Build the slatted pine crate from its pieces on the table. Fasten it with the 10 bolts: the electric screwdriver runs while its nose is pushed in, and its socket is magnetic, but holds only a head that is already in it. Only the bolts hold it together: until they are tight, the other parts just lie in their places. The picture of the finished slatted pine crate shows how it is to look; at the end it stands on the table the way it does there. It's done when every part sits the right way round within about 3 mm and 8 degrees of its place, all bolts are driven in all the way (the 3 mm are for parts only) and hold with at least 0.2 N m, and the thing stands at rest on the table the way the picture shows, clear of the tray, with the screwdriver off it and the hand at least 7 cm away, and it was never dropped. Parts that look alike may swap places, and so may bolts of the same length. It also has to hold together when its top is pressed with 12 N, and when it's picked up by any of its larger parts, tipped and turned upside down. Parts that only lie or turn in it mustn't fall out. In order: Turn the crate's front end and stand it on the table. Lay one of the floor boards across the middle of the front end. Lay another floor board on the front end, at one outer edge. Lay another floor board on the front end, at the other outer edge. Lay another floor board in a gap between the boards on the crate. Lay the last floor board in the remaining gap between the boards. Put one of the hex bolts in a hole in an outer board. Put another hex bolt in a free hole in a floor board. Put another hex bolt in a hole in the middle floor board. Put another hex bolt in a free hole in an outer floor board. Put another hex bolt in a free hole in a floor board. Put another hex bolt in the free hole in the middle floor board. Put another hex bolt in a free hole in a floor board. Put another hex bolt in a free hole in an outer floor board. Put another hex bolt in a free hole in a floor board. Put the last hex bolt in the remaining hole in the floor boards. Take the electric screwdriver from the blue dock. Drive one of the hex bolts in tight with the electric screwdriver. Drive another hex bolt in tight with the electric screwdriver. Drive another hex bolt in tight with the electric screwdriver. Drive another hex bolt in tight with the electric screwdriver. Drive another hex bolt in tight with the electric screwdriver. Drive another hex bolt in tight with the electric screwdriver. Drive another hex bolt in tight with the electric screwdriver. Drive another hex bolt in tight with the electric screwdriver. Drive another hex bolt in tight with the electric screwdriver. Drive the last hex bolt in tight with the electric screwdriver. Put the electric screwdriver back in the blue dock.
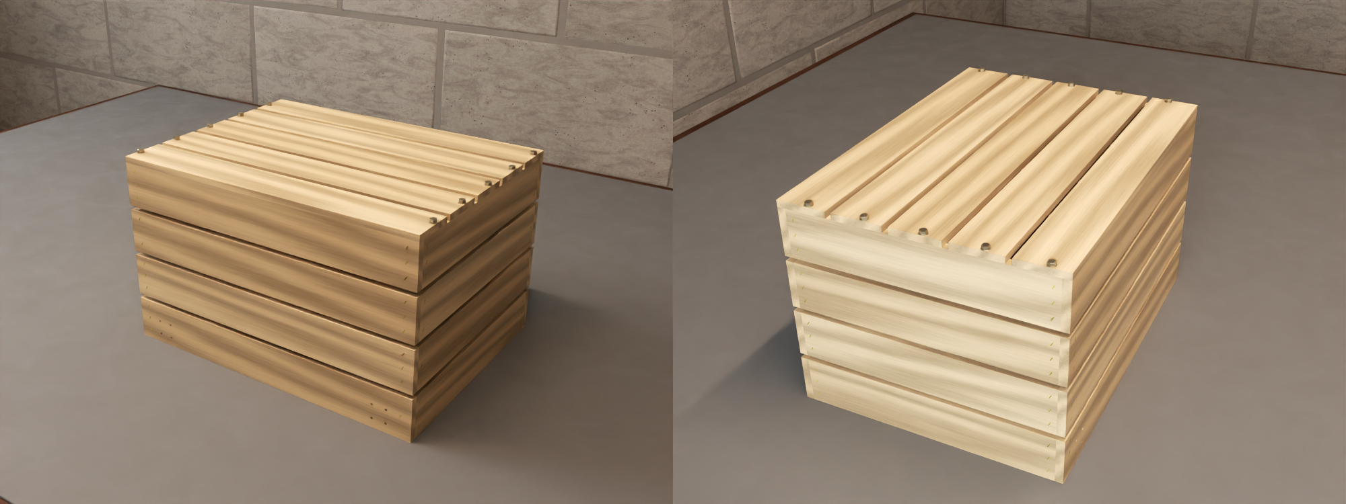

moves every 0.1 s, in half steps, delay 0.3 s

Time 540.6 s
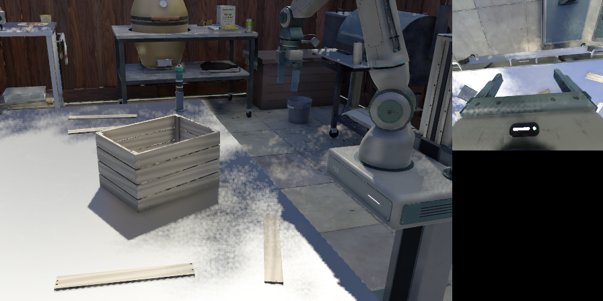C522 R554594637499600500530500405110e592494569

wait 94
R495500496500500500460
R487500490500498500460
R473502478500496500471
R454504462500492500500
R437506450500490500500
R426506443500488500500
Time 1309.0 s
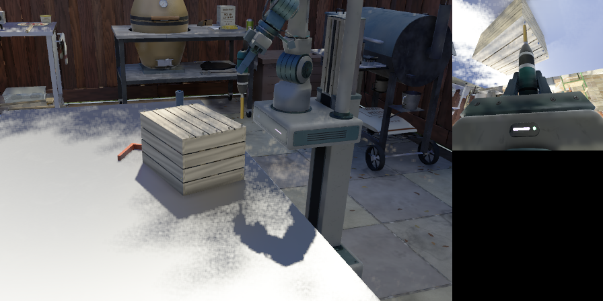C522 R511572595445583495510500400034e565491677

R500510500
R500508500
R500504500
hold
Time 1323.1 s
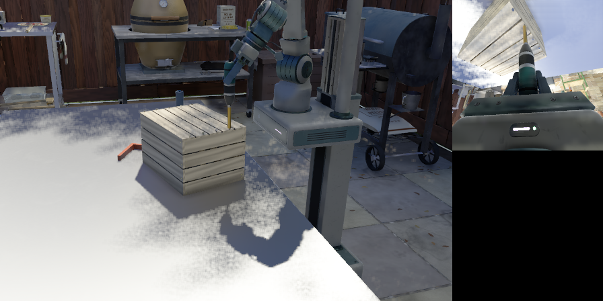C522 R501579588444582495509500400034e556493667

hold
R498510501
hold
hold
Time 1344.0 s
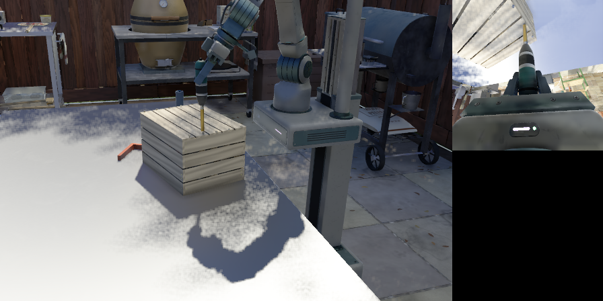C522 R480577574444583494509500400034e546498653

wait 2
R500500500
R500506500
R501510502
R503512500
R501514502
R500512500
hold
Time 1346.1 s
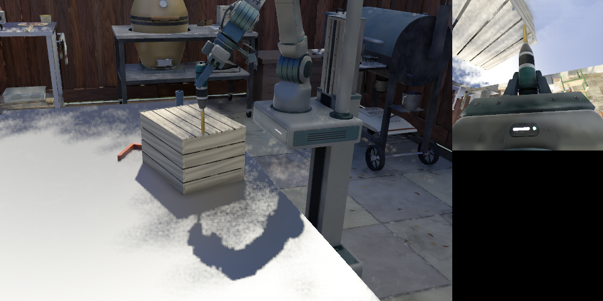C522 R481579574445583494509499400034e546498653

R498510501
R498512501
hold
hold
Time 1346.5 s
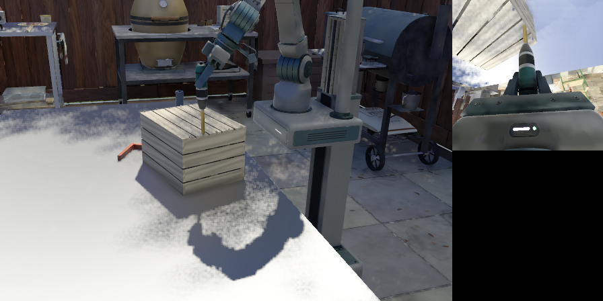C522 R481579574445583494510500400034e545498652

hold
R497512500
hold
hold
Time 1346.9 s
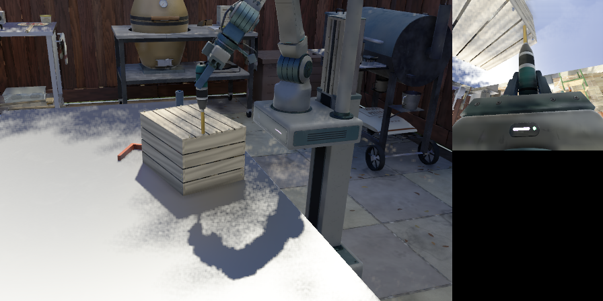C522 R481580574444583494509499400034e546498652

R497512500
hold
hold
R498512501
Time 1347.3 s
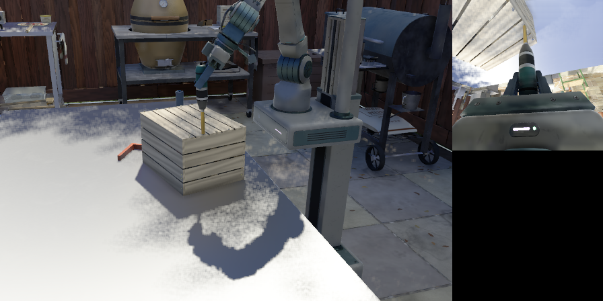C522 R481580574445583494509499400034e545498652

hold
R497512500
R497512500
hold
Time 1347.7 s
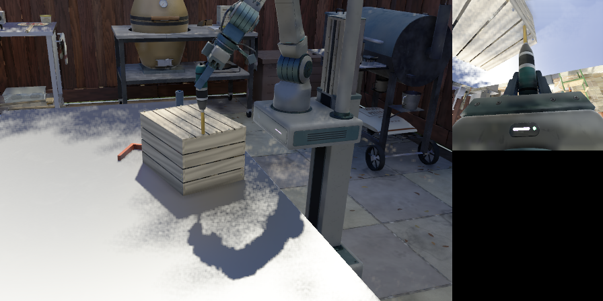C522 R481580574445583494509499400034e545498652

hold
R497512500
hold
R497512500
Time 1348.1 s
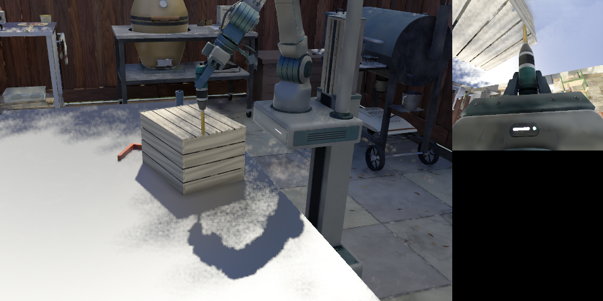C522 R481580574445583494509499400034e545498652

hold
hold
R497512500
hold
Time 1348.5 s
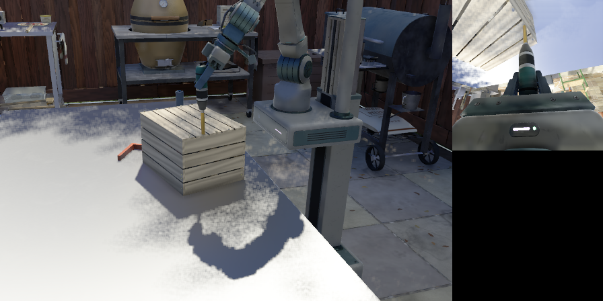C522 R481580574445583494509499400034e545498652

R498512501
hold
R497512500
hold
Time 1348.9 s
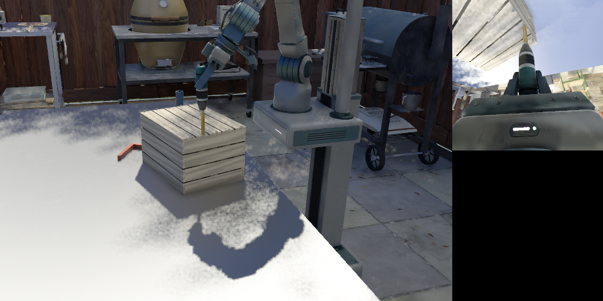C522 R481580574445583494509499400034e545498652

R497512500
hold
hold
hold
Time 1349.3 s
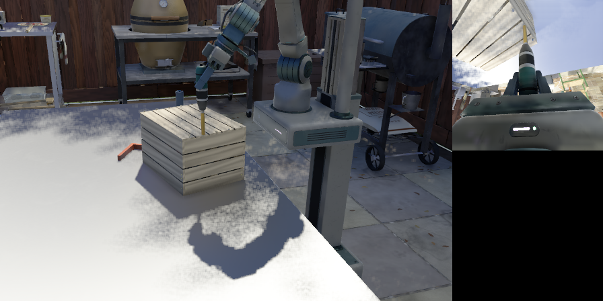C522 R481580574445583494509499400034e545498652

Re517500487
hold
hold
hold
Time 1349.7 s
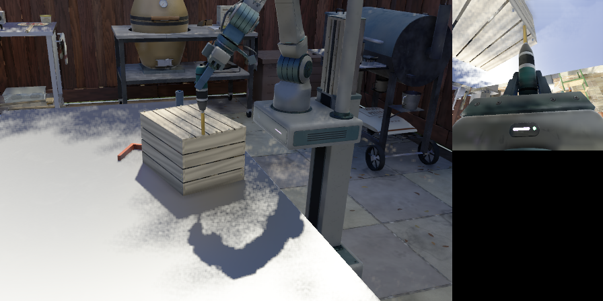C522 R481580574445583494509499400034e545498652

R497510500
R499506498
R499502498
R499500498
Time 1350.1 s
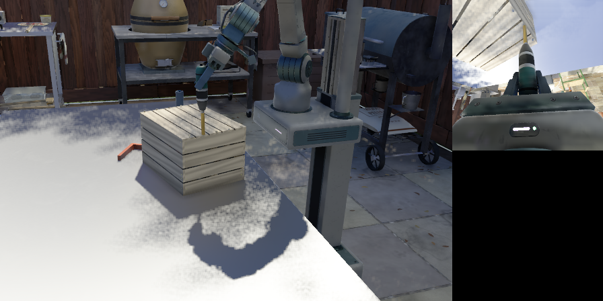C522 R481580574445583494509499400034e548498651

R500498500
R500498500
R500498500
R500496500
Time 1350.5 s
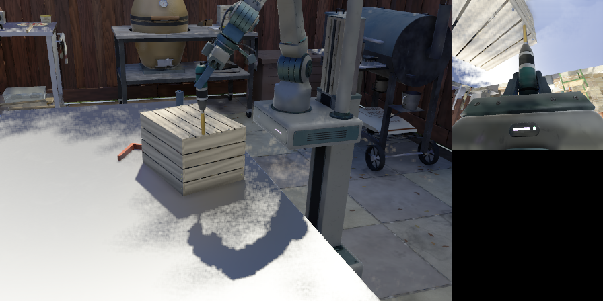C522 R481580574445583495509500400034e548498651

R500494500
R500492500
R500490500
R502488499
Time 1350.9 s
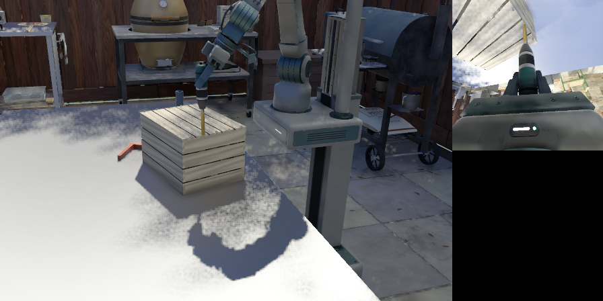C522 R481579574445583495509500400034e548498651

R502488499
R500490500
R501492502
R501490502
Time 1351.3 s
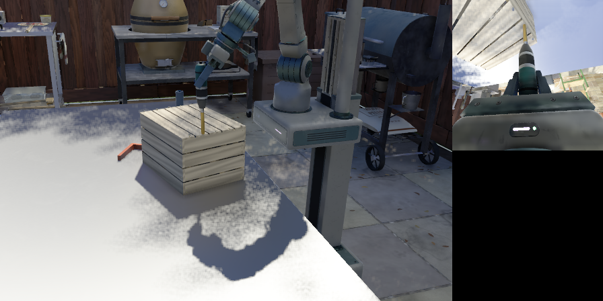C522 R480579574445583495509500400034e548498651

R501486502
R500484500
R500486500
R501490502
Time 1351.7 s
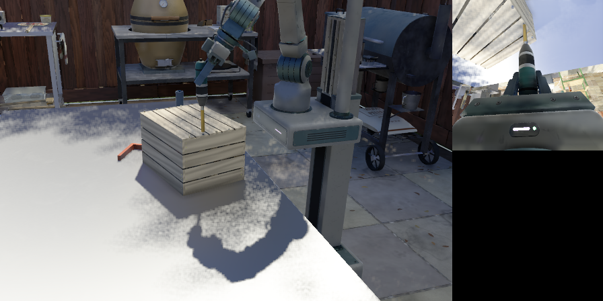C522 R481577574444583494509499400034e548497652

hold
hold
R500498500
hold
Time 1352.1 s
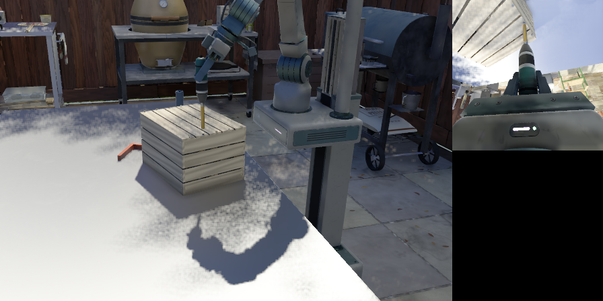C522 R481574574444583494509500400034e549497653

hold
hold
hold
hold
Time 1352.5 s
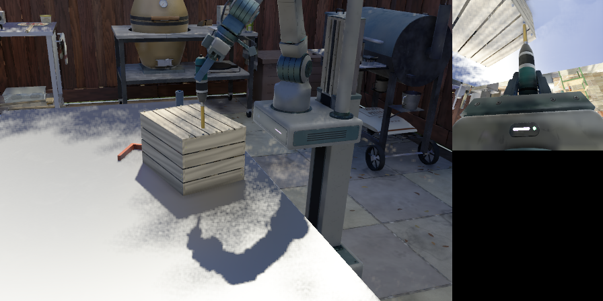C522 R480574574444583494509499400034e549497653

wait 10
R498498501
R492498496
R483498488
R471500479501500502500
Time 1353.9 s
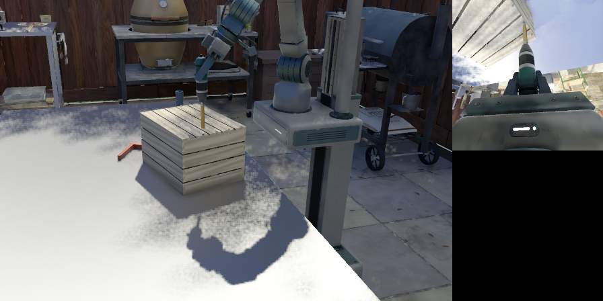C522 R480574574444583494509499400034e549497653

R463502475
R466502478
R475502484
R486504491
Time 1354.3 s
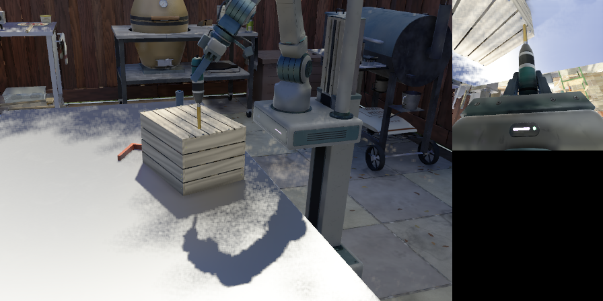C522 R477574571444583495509500400034e546499650

R495506496498500501500
R500506500
hold
hold
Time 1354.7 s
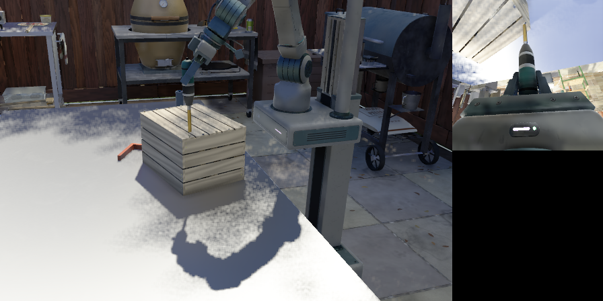C522 R471575568444583495509500400034e543501645

hold
hold
hold
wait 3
R500504500
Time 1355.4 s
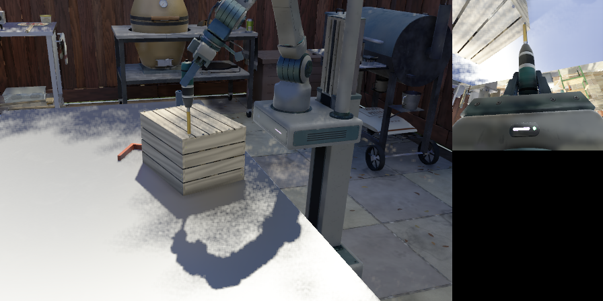C522 R471576568444582494509500400034e543501645

R500510500
R501512502
R501512502
R501514502
hold
R500510500
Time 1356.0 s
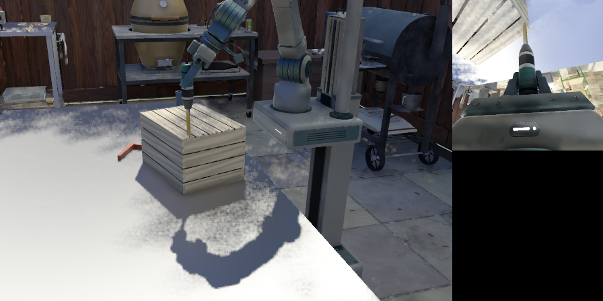C522 R471578568443582494509499400034e543502645

hold
R497512500
hold
hold
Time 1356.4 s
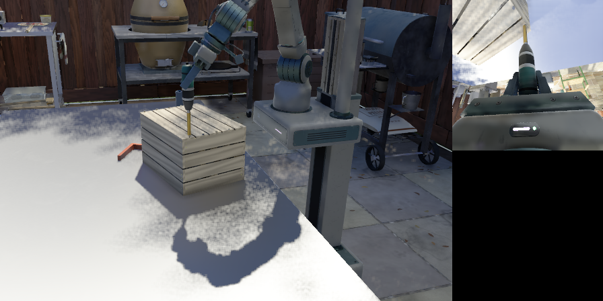C522 R471578568443582495509500400034e543502645

R497510500
hold
R498510501
R498510501
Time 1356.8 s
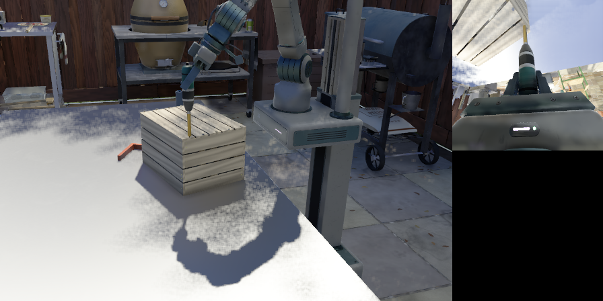C522 R471579568444583494509499400034e542502645

R498510501
R497512500
hold
hold
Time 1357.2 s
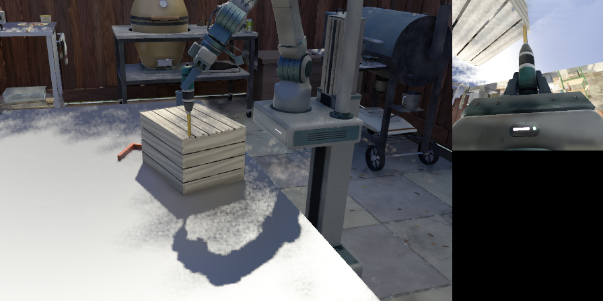C522 R471579568444582494509499400034e543502645

hold
R497512500
hold
hold
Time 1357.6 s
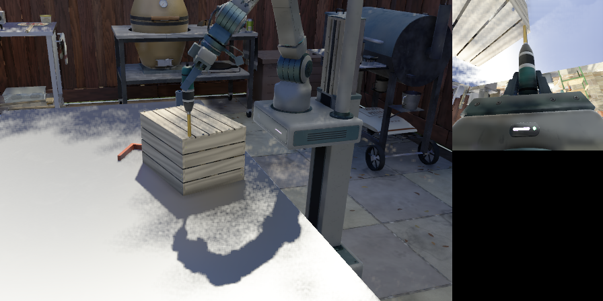C522 R471580568444582494509499400034e542502644

hold
R498512501
hold
hold
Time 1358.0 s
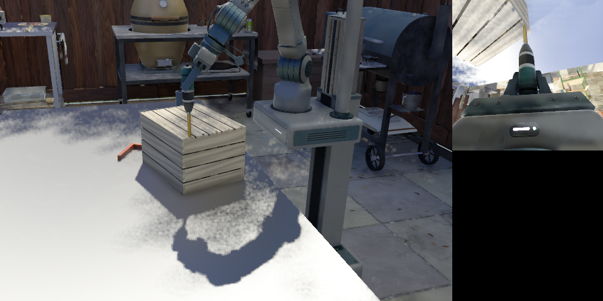C522 R471580568444582494509499400034e542502644

R497512500
hold
hold
R497512500
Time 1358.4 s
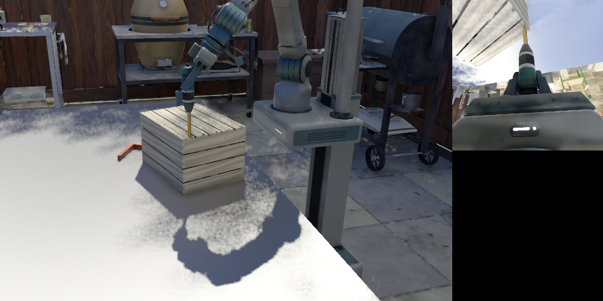C522 R471580568444582494509499400034e543502644

hold
hold
R497512500
hold
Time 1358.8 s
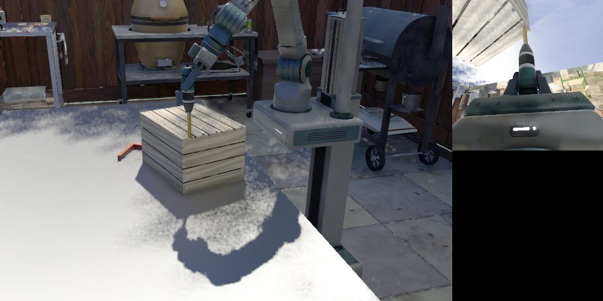C522 R471580568444582494509499400034e542502644

hold
R498512501
hold
R497512500
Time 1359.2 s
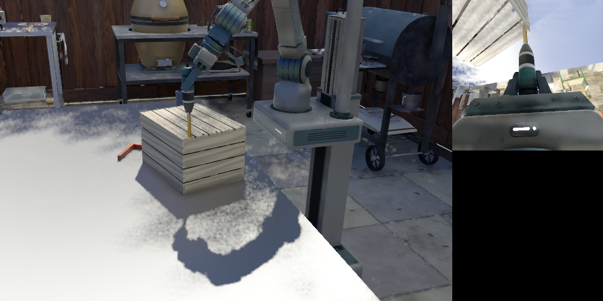C522 R471580568444582494509499400034e542502644

hold
hold
hold
R497512500
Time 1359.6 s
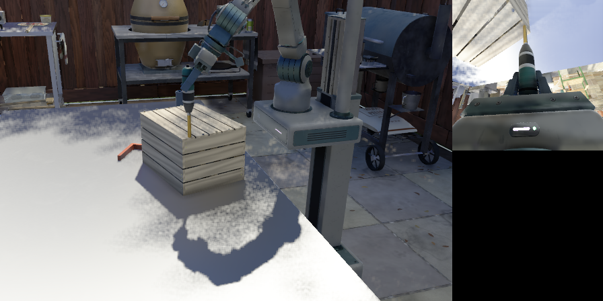C522 R471580568443582494509499400034e542502644

hold
R497512502
hold
hold
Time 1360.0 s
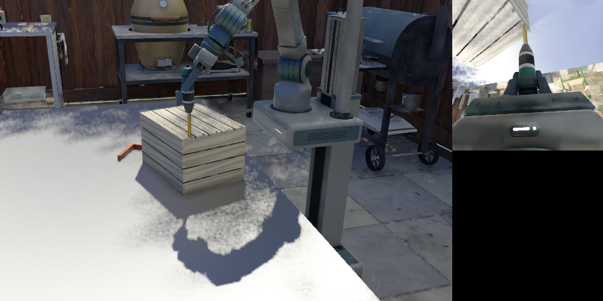C522 R471580568444582494510500400034e542502644

R497512500
hold
hold
Re519504485
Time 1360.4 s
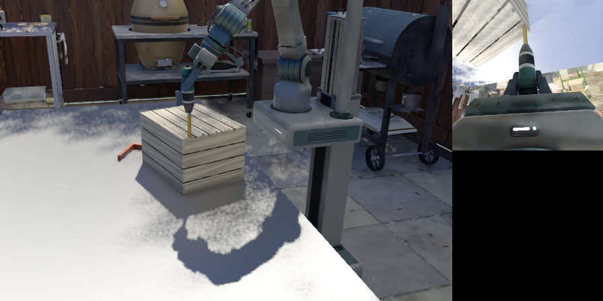C522 R471580568444582494509499400034e542502644

hold
hold
hold
hold
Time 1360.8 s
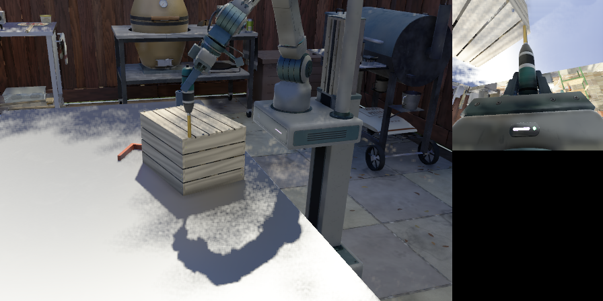C522 R471580568444583494509499400034e544502643

R497508500
R497504500
R497502500
R499500498
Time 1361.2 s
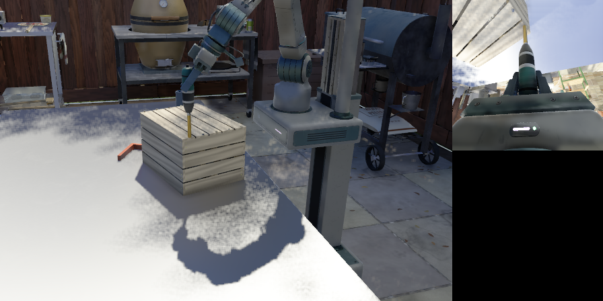C522 R471580568444582494509499400034e545502643

R499498498
R499498498
R500498500
R500496500
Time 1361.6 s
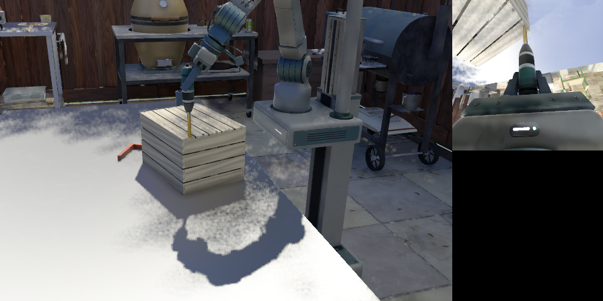C522 R471580568444583494509500400034e545502643

R500494500
R500492500
R500490500
R501488502
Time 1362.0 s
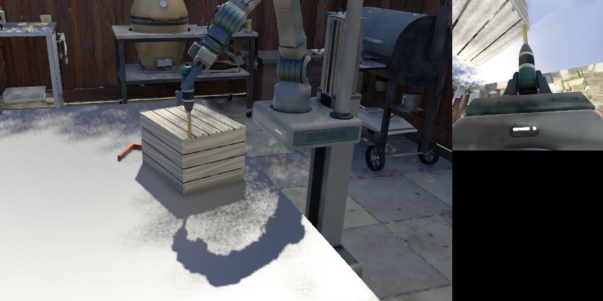C522 R471579567444583495509500400034e545502643

R501492502
R500494500
R500490500
R500488500
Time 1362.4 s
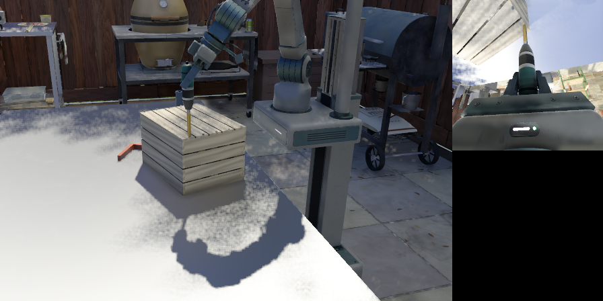C522 R471578567444582494509499400034e545502643

R500486500
R500486500
R501486502
R501490502
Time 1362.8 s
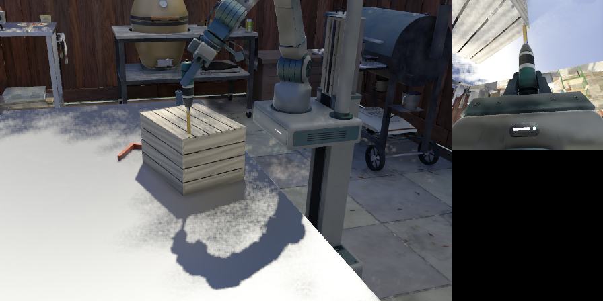C522 R471576567444582494509500400034e545502644

R501494502
hold
hold
hold
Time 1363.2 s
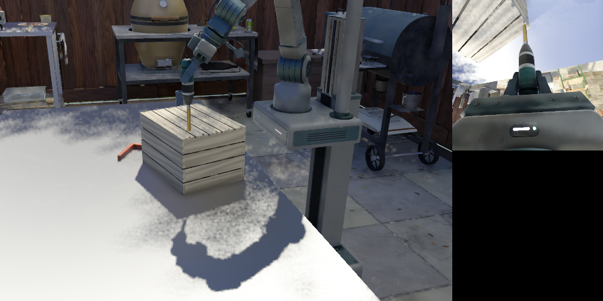C522 R471574567444582494509500400034e545501644

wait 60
R500494503
R500486503
R499480508
R498482527500502500500
R493486550500506500500
R487490578500508500500
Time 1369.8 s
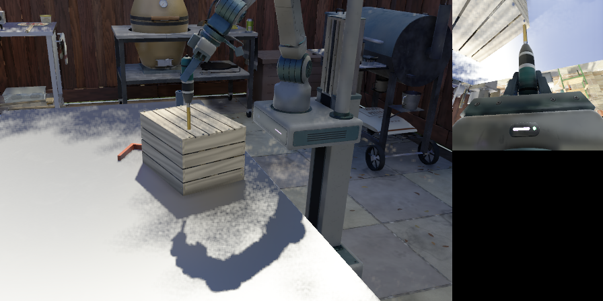C522 R471573568444582494509500400034e546501645

R484490598500510500500
R484490608500510500500
R485492609500512500500
R485492609500512500500
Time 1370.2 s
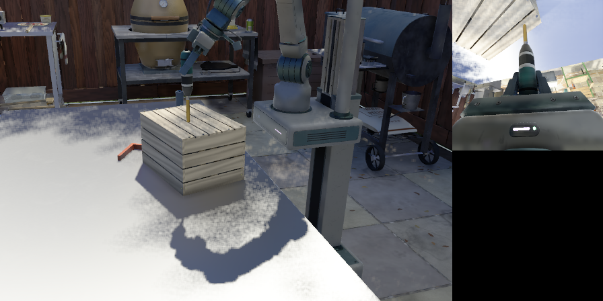C522 R469570580443582497505499400034e548498652

R484490608502512499500
R484490608502512499500
R484492608500512500500
R484492608500510500500
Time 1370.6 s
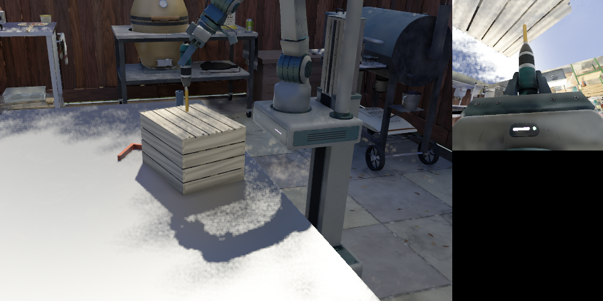C522 R466569604443582501497499400034e553493665

R482490609500510500500
R482492609500512500500
R482492609500512500500
R484494608502512499500
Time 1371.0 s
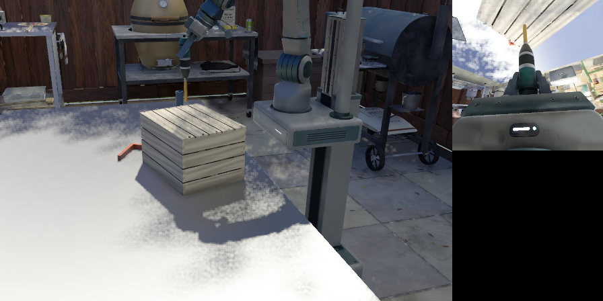C522 R463567627444582506489499401034e558491677

R483494606502512499500
R481498607501510502500
R481498607501510502500
R482502609500512500500
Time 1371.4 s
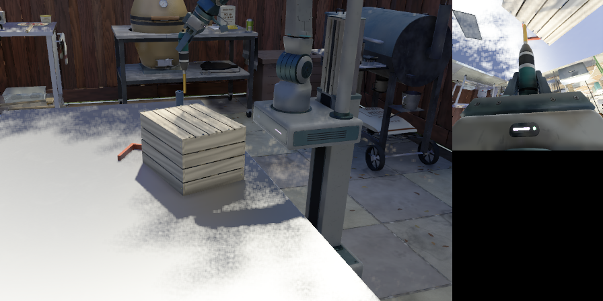C522 R459566651445583511480500402034e564491686

R481504607500512500500
R484508608500512500500
R487510608500512500500
R484512608500512500500
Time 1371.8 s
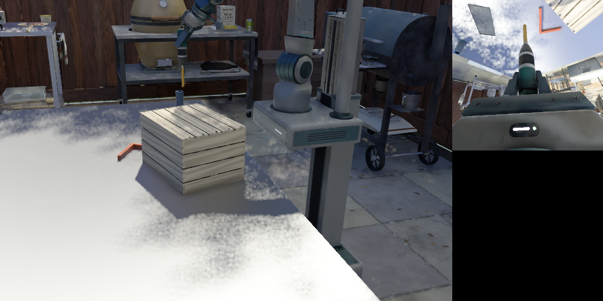C522 R456567674445582515472499404034e567491690

R481516607500510500500
R481520607500510500500
R481524607501512502500
R480526606503512500500
